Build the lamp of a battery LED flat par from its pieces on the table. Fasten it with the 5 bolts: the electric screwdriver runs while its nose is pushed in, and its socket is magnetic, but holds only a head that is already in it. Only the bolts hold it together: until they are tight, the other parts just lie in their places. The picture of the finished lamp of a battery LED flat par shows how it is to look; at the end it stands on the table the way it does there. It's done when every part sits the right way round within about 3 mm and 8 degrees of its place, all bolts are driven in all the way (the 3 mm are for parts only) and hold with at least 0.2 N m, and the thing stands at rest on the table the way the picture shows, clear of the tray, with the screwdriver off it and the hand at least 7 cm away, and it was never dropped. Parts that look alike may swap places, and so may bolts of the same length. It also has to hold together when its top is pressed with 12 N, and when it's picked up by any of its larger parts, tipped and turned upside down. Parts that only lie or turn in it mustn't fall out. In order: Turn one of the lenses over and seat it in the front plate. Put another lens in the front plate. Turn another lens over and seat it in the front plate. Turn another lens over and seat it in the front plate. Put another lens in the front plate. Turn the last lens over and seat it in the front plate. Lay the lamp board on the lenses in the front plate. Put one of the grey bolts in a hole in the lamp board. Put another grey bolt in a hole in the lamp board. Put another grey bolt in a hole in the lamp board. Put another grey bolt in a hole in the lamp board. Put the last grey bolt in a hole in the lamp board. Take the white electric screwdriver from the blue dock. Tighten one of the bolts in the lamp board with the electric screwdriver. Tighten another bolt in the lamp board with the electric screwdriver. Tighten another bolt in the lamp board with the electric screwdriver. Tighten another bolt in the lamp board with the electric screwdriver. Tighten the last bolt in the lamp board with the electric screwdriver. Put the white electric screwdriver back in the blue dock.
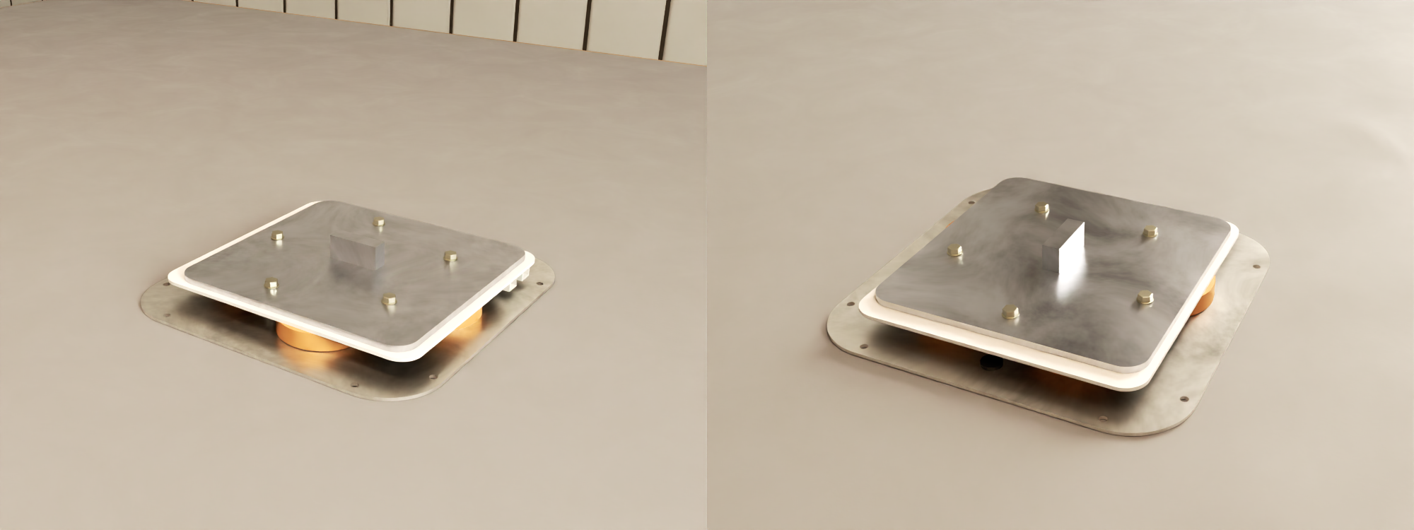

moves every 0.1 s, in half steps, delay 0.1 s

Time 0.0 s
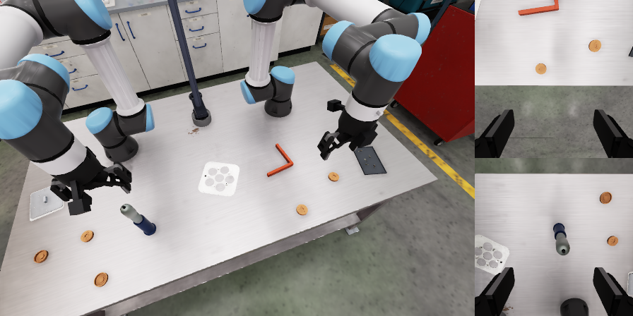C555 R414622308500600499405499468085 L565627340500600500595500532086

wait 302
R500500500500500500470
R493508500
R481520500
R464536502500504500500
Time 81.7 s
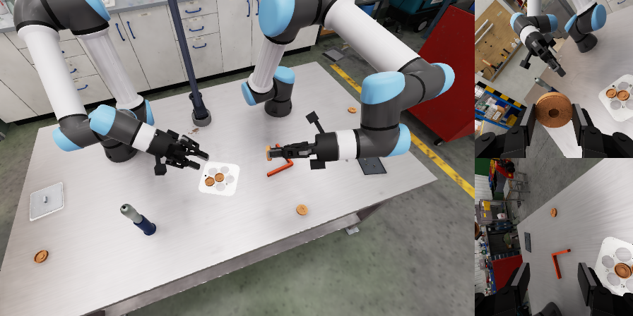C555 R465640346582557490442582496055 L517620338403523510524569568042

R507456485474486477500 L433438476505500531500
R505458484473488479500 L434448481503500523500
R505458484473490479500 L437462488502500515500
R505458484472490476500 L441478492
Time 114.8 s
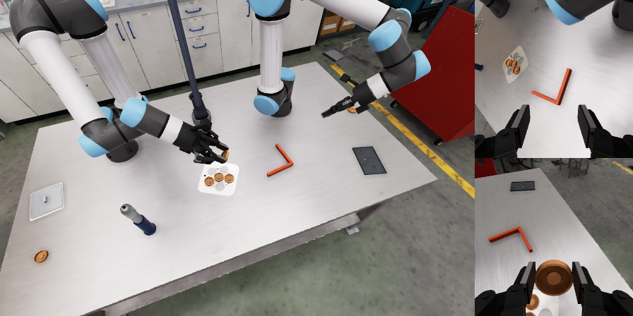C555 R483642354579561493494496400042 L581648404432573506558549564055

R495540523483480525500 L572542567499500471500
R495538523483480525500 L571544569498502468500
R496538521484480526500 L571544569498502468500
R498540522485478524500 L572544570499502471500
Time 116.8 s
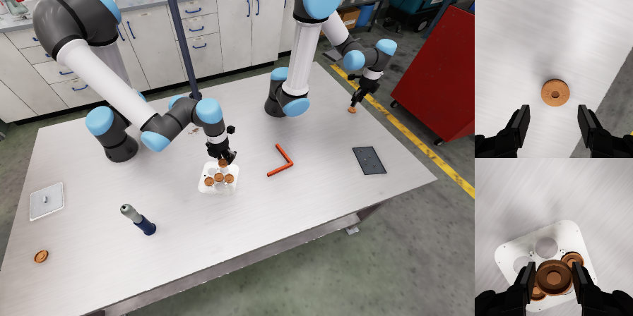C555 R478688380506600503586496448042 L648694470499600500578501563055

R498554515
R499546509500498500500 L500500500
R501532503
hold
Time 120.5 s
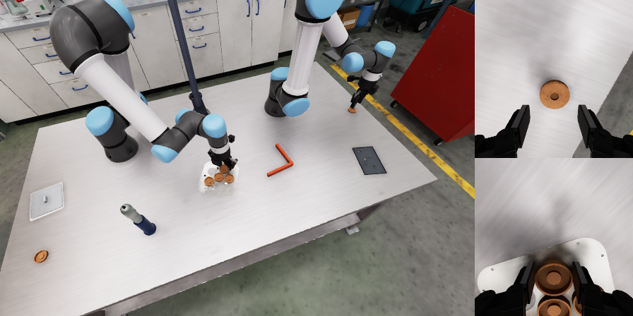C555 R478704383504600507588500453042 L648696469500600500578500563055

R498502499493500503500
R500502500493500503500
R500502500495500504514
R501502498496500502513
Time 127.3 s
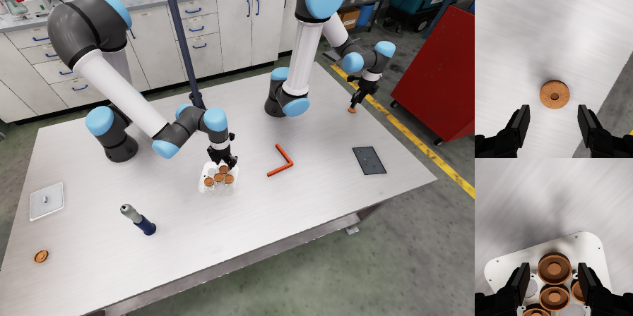C555 R476700382501600501588499453055 L648696469500600500578500562055

R415484470502506501500
R403494467499508502500
R399496467499510502500
R400498465501510503500
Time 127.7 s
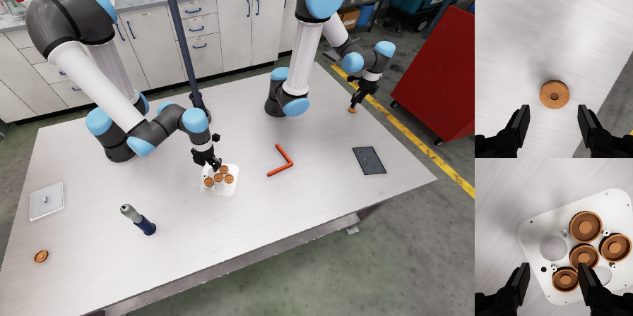C555 R459695376502600501586499449055 L648696469500600500578500563055

R400498465501512503500
R400498465498512503500
R400496465498512503500
R399494462499514502500
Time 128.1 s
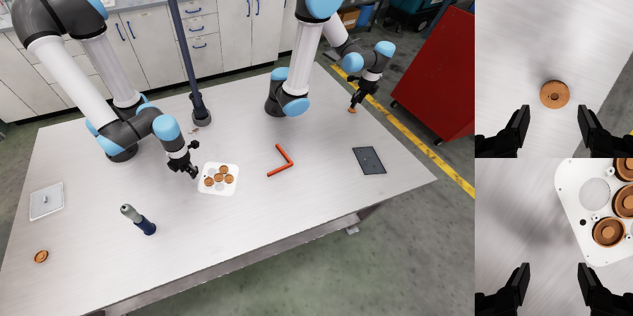C555 R437694368502600501582499442055 L648696469500600500578500562055

R400494460501514503500
R400496460500514504500
R401496459498512503500
R403496455498512503500
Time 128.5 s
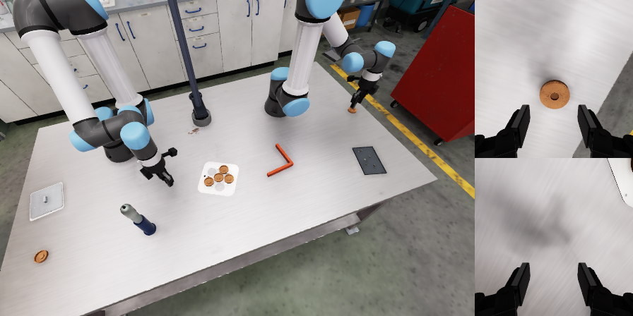C555 R415693359502600501575500434055 L648696469500600500578500563055

R403496455500514504500
R405496452500514504500
R406496450500512504500
R406496447499512502500
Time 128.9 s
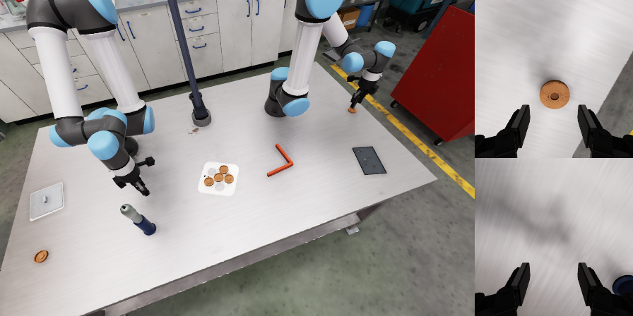C555 R394692349501600501568500427055 L648696469500600500578500563055

R407494446499514502500
R409494442500514504500
R410494441500514504500
R411494439498512503500
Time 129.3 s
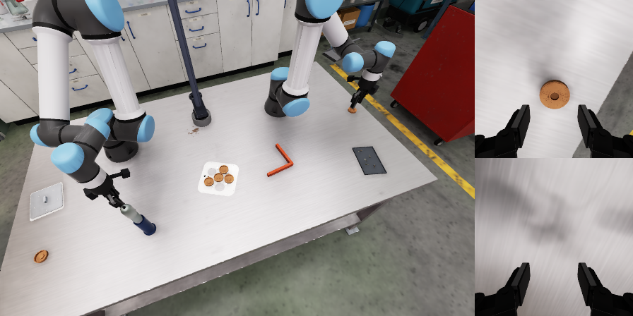C555 R374691337501600501561500421055 L648696469500600500578500563055

R410494436499512502500
R411494434499514502500
R411496434498514503500
R414496434498512503500
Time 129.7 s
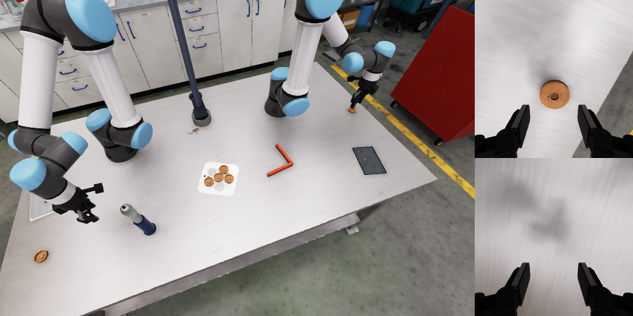C555 R355690324501600501553500415055 L648696469500600500578500563055

R414496434499512502500
R416496435499512502500
R416498435499512502500
R417498436499510502500
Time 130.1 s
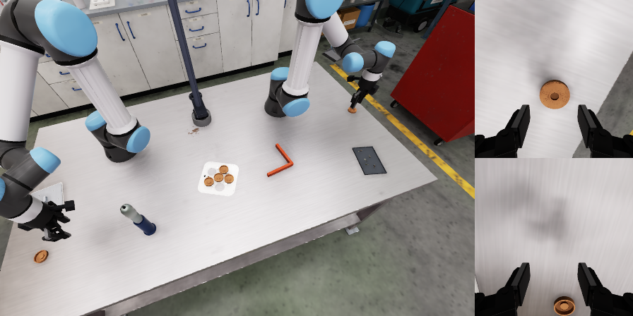C555 R336689309500600500544500410055 L648696469500600500578500563055

R417496436499508502500
R432506447
R449522460499502502500
R471532478
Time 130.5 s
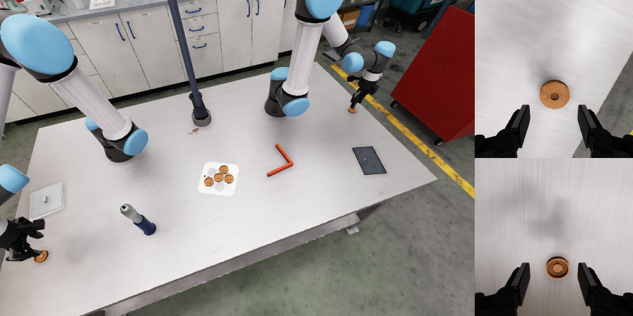C555 R319689296500600500539500408055 L648696469500600500578500563055

R487532490
R497524498
hold
hold
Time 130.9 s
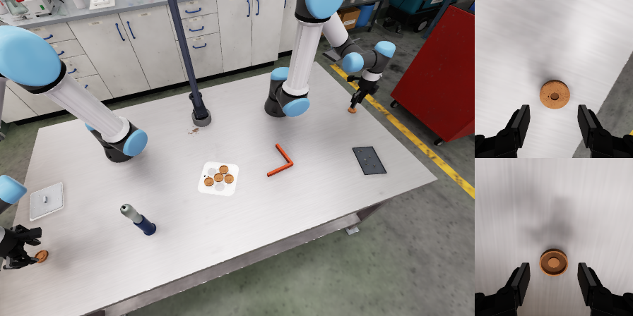C555 R315695293500600500539500408055 L648696469500600500578500562055

hold
hold
hold
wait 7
R500506500
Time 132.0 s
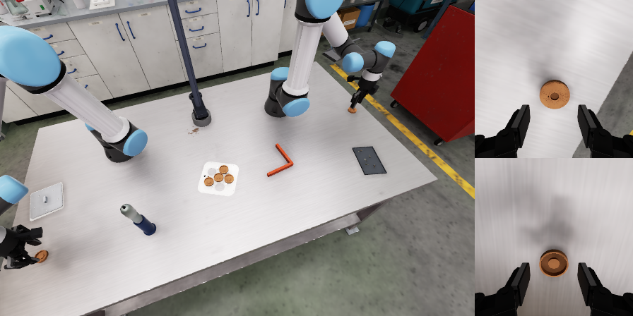C555 R315695293499600500539500408055 L648696469500600500578500563055

R497518498
R494528499
R494532499
R497530498
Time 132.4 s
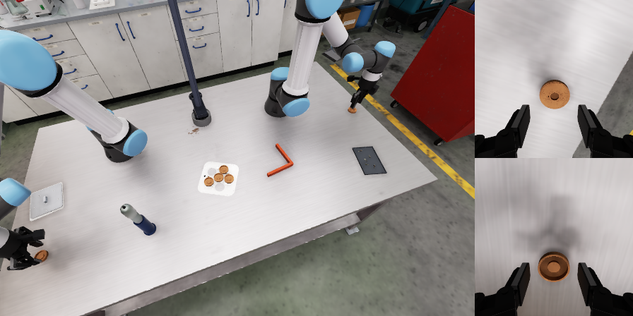C555 R314699292499600500539500408055 L648696469500600500578500563055

R498524499
R500516500
R500508500
R500504500500500500475
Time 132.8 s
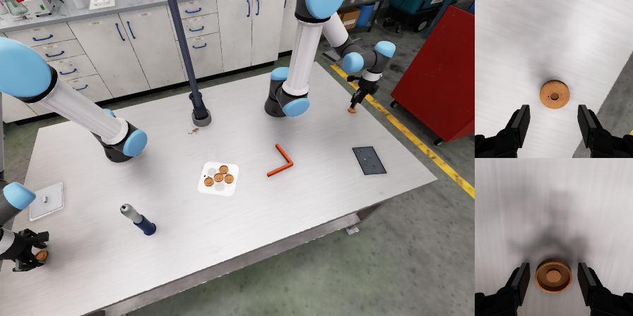C555 R314704292499600500539500408055 L648696469500600500578500563055

hold
hold
hold
hold
hold
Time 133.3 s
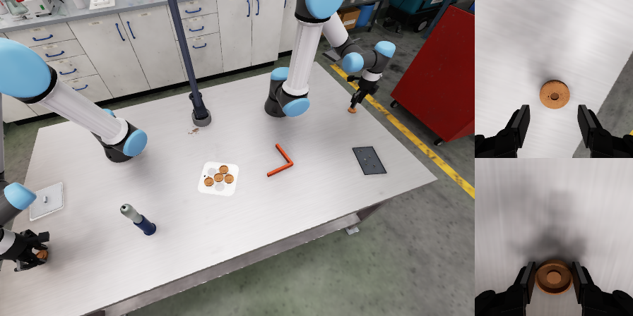C555 R314704292499600500539500408042 L648696469500600500578500563055

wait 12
R500494500
R501478503
R508462507
R522454518500498500500
R540460534500494500500
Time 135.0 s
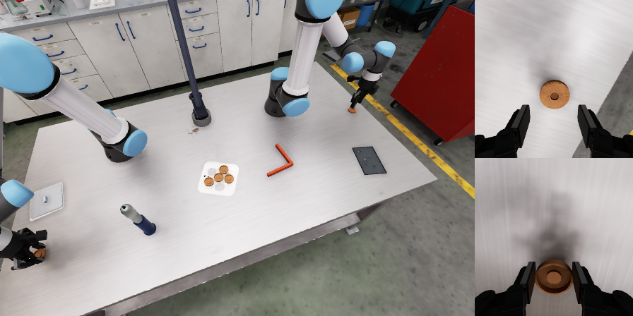C555 R315700293499600500539500408042 L648696469500600500578500563055

R560476551500488500500
R575492562502480501500
R579498567502472501500
R576500567503468499500
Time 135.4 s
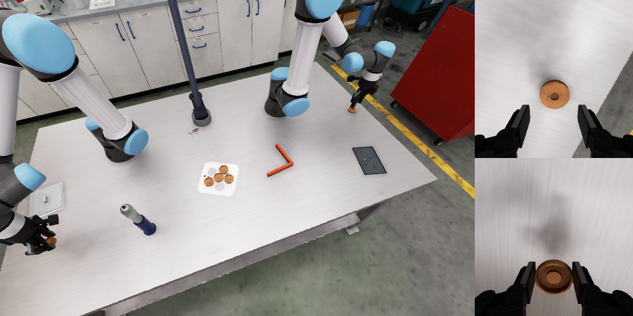C555 R327694303499600499547500412042 L648696469500600500578500563055

R574500566503466499500
R574498564503466499500
R571498560503466499500
R571498560503464499500
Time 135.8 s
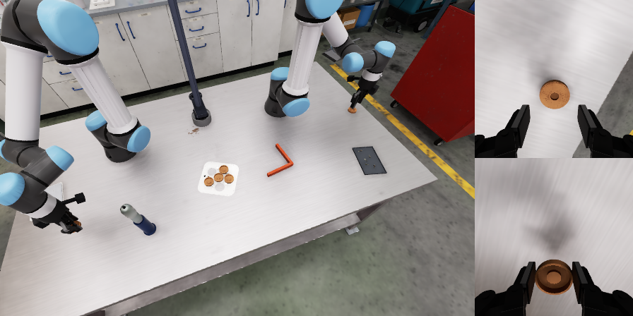C555 R343694318498600500568501426042 L648696469500600500578500563055

R574498559503464499500
R575498557501464498500
R575500557501464498500
R577500554503464499500
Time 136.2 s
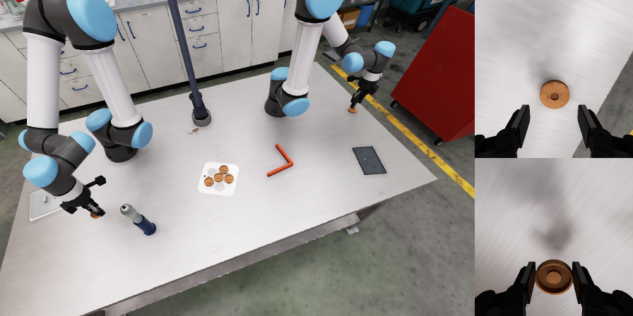C555 R359694331497600500585502448042 L648696469500600500578500563055

R579500550503464499500
R581500552504464498500
R582498550502464497500
R584500546501464498500
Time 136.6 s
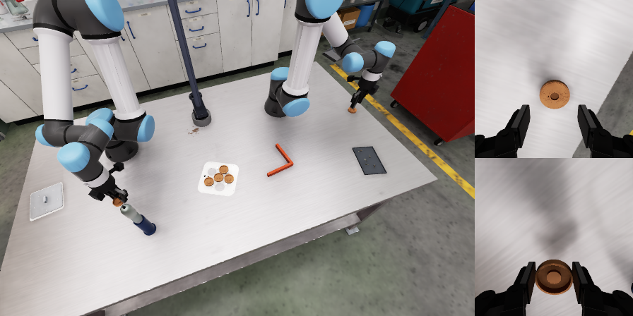C555 R377694343497600501596503473042 L648696469500600500578500563055

R585500545503464499500
R585500545504466498500
R586500543504466498500
R587500539502464497500
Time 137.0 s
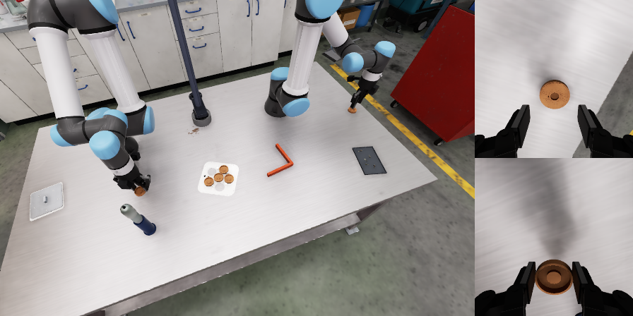C555 R395694353496600501600504500042 L648696469500600500578500562055

R588498537502464497500
R588498537504466498500
R589498535504464498500
R588498532502464497500
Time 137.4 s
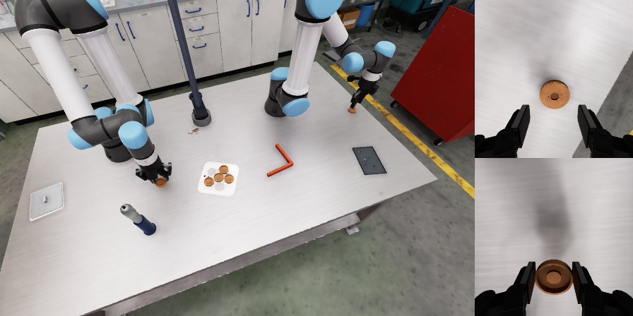C555 R414693362496600502596504526042 L648696469500600500578500563055

R589500531502464497500
R591500532504466498500
R593500535504468498500
R597498538502470497500
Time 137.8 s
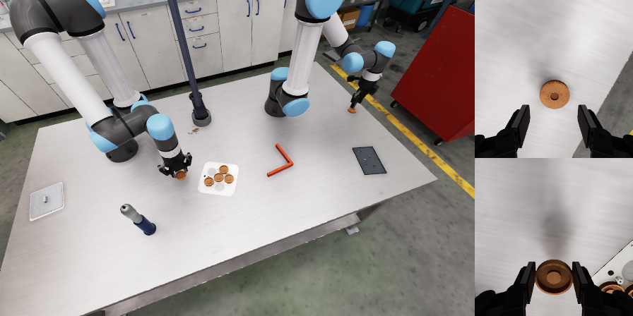C555 R433693370495600502586503552042 L648696469500600500578500563055

R599498537502474497500
R592504533502480497500
R574518524502488497500
R552530515502494497500
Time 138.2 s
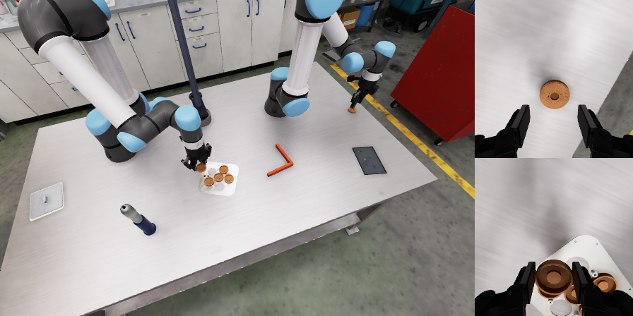C555 R454693378495600502574502567042 L648696469500600500578500563055

R525534506
R510530499
R504516498
R501506498
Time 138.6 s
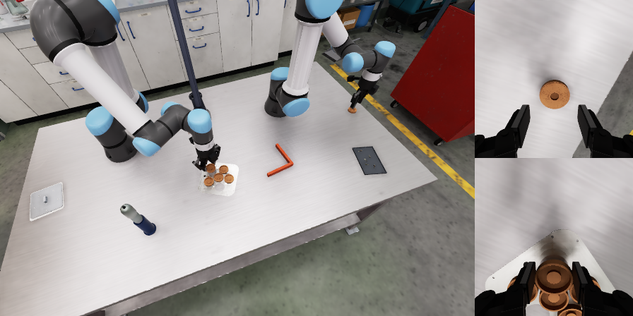C555 R460700380496600503572501570042 L648696469500600500578500563055

hold
hold
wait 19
R500508500498500503500
R502516501495500504500
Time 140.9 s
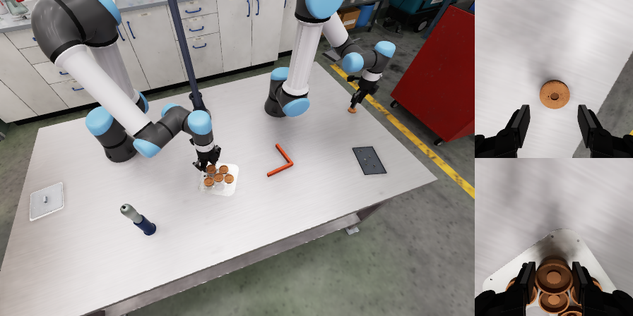C555 R461700380497600503572500569042 L648696469500600500578500563055

R502516501
R500512500499500502500
R500508500
R500504500
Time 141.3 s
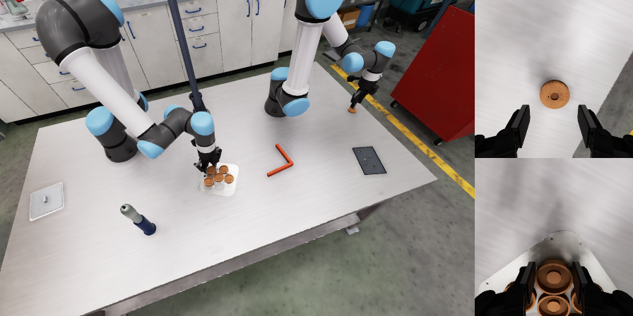C555 R461704380494600501572504569042 L648696469500600500578500563055

R501502498
hold
R501502498498500499500
R502502497
